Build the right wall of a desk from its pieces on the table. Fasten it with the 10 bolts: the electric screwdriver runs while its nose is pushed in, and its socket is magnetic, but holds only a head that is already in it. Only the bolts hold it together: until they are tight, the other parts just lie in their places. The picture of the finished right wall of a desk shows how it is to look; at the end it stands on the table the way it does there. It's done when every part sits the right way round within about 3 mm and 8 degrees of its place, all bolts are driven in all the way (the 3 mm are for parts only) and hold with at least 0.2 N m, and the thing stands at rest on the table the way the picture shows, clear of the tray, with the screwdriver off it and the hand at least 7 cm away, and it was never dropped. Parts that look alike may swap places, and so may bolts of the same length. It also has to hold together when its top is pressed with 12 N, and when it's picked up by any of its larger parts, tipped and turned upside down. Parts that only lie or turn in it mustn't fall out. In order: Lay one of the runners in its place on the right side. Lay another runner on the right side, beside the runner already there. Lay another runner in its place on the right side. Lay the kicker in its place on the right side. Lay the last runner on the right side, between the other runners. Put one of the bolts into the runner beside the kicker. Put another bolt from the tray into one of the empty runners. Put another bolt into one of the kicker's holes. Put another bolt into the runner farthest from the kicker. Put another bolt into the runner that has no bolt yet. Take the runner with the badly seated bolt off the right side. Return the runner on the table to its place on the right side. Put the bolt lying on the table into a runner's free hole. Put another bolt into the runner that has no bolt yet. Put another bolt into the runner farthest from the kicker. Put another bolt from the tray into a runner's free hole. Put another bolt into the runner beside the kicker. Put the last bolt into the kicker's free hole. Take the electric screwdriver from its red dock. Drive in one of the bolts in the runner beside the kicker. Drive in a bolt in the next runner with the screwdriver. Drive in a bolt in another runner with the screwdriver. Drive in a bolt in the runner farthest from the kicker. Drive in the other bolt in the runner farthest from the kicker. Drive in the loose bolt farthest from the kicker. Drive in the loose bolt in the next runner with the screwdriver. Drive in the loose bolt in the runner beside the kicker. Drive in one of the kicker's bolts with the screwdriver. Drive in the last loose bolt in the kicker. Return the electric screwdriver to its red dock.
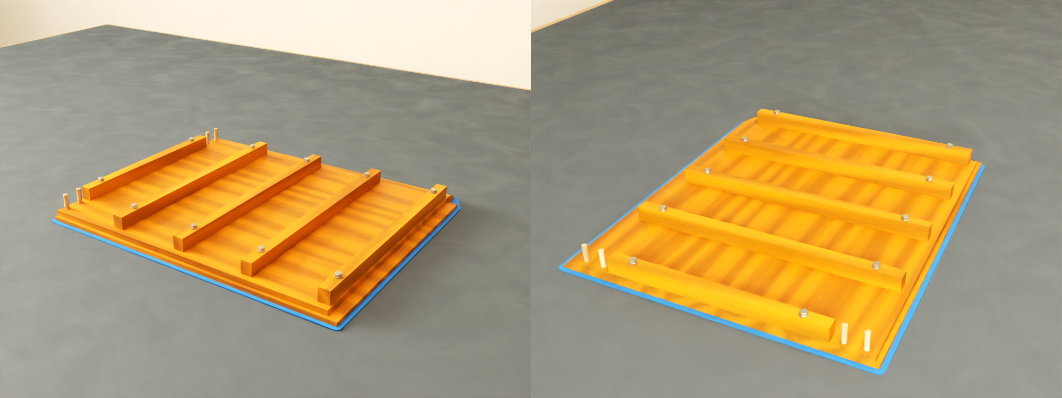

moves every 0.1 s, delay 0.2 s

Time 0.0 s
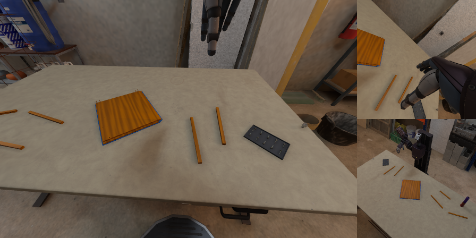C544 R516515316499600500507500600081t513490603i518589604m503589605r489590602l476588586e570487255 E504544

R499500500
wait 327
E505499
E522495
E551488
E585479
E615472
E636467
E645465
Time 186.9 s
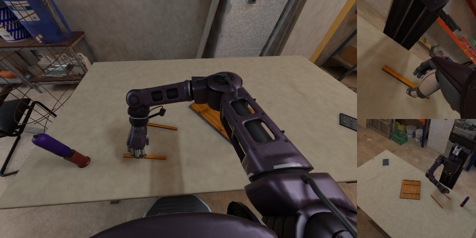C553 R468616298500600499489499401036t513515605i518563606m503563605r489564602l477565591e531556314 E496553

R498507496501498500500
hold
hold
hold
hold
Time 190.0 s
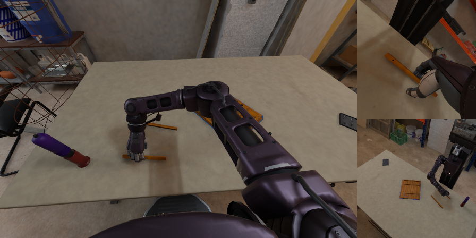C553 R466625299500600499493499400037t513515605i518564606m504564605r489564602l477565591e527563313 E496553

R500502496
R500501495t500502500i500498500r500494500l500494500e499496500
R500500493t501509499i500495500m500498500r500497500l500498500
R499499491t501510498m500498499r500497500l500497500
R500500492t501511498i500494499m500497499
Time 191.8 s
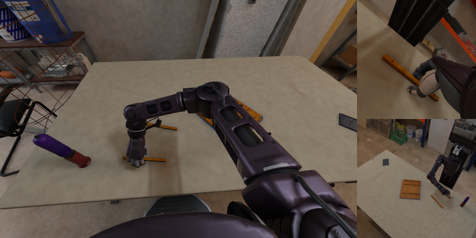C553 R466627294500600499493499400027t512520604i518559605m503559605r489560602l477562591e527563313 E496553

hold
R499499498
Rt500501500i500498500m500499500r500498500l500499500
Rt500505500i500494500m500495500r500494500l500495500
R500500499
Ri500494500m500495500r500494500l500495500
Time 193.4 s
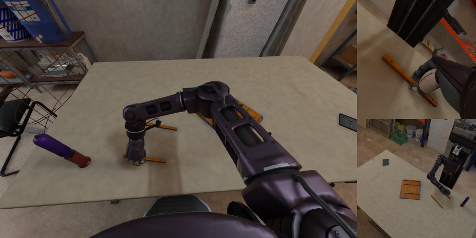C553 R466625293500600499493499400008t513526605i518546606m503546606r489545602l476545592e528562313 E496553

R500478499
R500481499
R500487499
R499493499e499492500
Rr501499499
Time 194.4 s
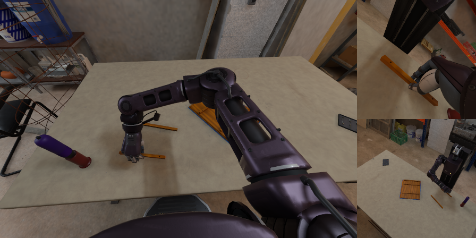C553 R466615292500600499493499400007t513526605i518546606m503546605r490545602l476541592e528553314 E496553

hold
Rr501499500
hold
hold
hold
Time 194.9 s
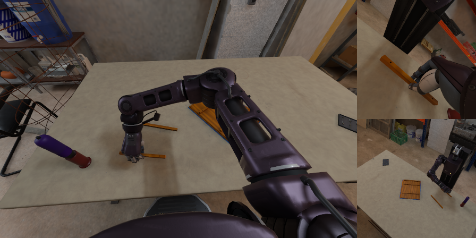C553 R466615293500600499493499400007t513526605i518546606m503546605r490546602l476541592e528553314 E496553

hold
Rt501506499
hold
hold
hold
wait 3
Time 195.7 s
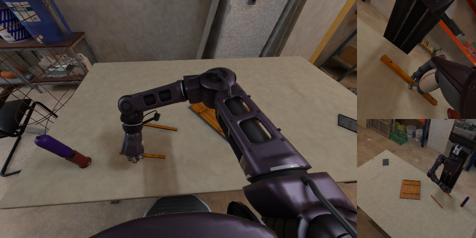C553 R466615292500600499493499400007t513526605i518546606m503546605r490545602l476541592e528553314 E496553

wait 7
Rt501507498
hold
hold
hold
hold
hold
R500499500
R502499502500502500500
R504499505500505500500
R508498511500509500500
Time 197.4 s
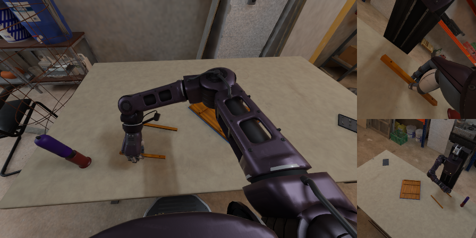C553 R467615293500600499492499400007t513527605i518546606m503546605r490545602l476541592e529553314 E496553

R511497516500512500500
R515496519500515500500
R516496521500517500500
R517495523501518500500e527493500
R517495523501518499500
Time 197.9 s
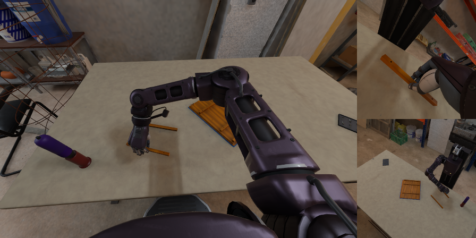C553 R472614301500600499471499404007t513527605i518546606m503546605r490545602l476541592e541553315 E496553

R518496522500518499500
R519497522500518500500
R520495524500518500500
R521495526500518500500e525493495
R521494529501518500500
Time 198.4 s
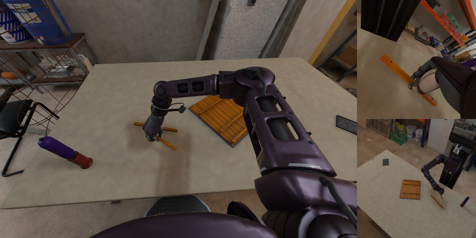C553 R482614313500600499441499420007t513527605i518546606m503546605r490545602l476541592e555553314 E496553

R522495530501518500500
R523496529500519500500
R523495529500519500500t500506498
R523494529500518499500
R522493527500517499500
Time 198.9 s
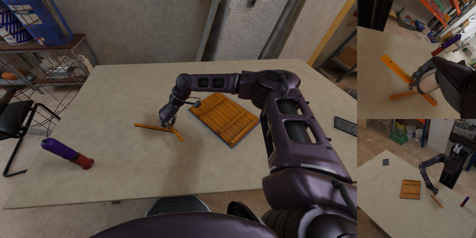C553 R495614330499600499417499445007t513527605i518546606m503546605r490545602l476541592e568553310 E496553

R519494525501516500500
R516495520501513500500
R511496514500509499500e504495497
R507497509500506499500
hold
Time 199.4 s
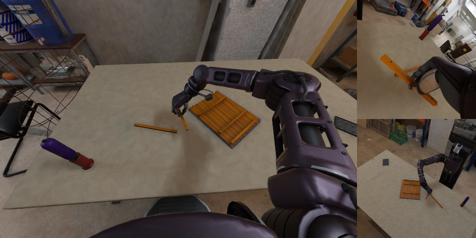C553 R506612343500600499404499470007t513527605i518546606m503546605r490545602l476541592e573552308 E496553

hold
hold
hold
hold
R499502499
R500508499
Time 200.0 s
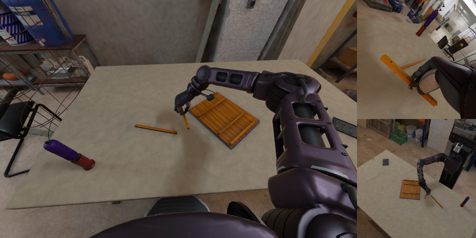C553 R507614344500600499403500474007t513527605i518546606m503546605r490545602l476541592e574554308 E496553

R499516499e501518499
R499522500t500506499
R500526499e501528500
R499526499e502530500
R499525499
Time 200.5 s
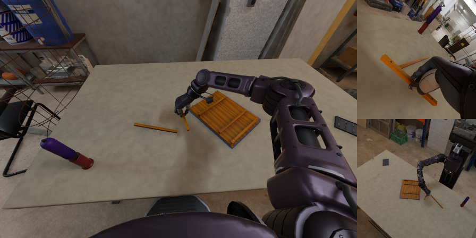C553 R507619345500600499403500474007t513526605i518546606m503546605r490545602l476541592e573559308 E496553

R499518499e502519501
R499510499
hold
hold
hold
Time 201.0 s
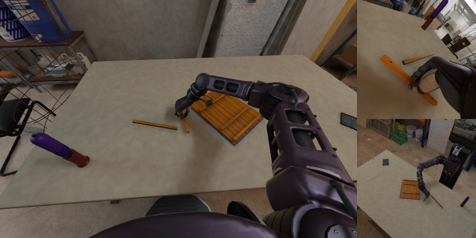C553 R507621345500600499403500474007t513526605i518546606m503546605r490545602l476541592e573562307 E496553

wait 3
R500499501500501500500
R502498503500503500500
R506496507500506500500
R510494512501509500500
R514493516501513500500
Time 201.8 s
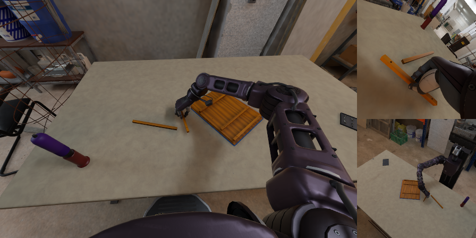C553 R508621346500600499403500477007t513526605i518546606m503546605r490545602l476541592e574562307 E496553

R517492520500516500500
R519491523500517500500
R518490523500518500500
R518490524501518500500
R518492523501518500500e505492498
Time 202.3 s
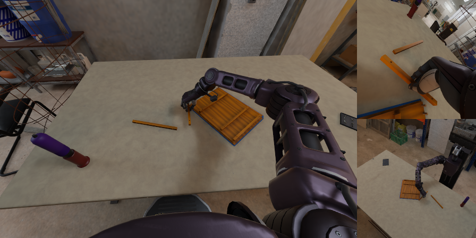C553 R517617356500600499400500504007t513526605i518546606m503546605r490545602l476541592e578559305 E496553

R518494522501518500500
R518493523501518500500
R519494524500518500500
R519497523500518500500
R519499523501518500500
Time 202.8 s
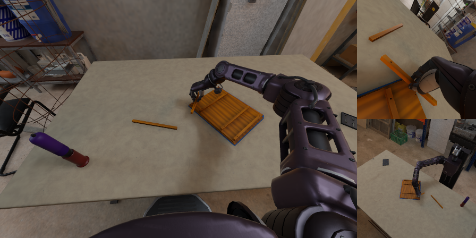C553 R527613369499600500407499537007t513526605i518546606m503546605r490545602l476541592e579556305 E496553

R519500523501518499500
R518501523500518499500
R517502522500516500500
R515503519501514500500
R510503514501511499500t501507498
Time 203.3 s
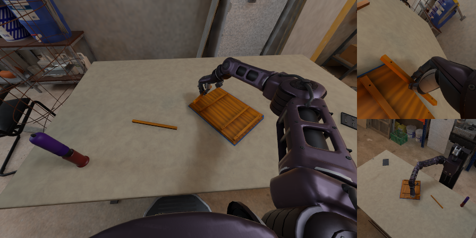C553 R538613382499600500425500566007t513526605i518546606m503546605r490545602l476541592e575557307 E496553

R506504509500507499500
R503504505500504500500
R501503502
R500501500
hold
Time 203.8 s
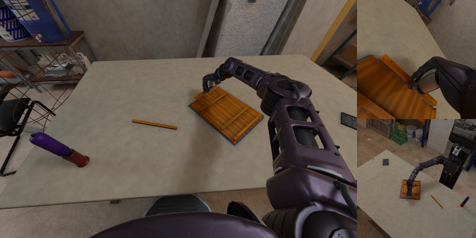C553 R543615388499600500435499576007t513527605i518546606m503546605r490545602l476541592e572559308 E496553

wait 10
Rt500506498i499495498
R499502499501500499500
R499506499t500506499
R499508499501500498500
R498507499
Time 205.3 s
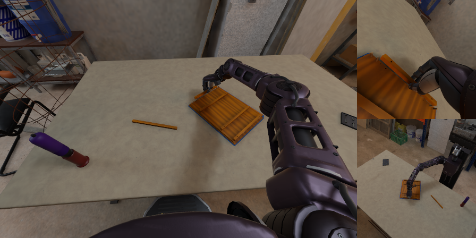C553 R543617389500600501435499576007t513526605i518545606m503546605r490545602l476541592e572559308 E496553

R498506498501500499500
R499505498
R500504499
hold
R499500499
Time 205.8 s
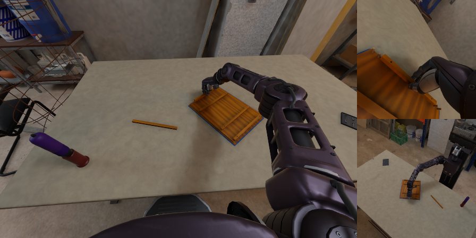C553 R543620389502600502435499576007t513526605i518545606m503546605r490545602l476541592e572561308 E496553

hold
hold
R499499499
Re500513497
hold
hold
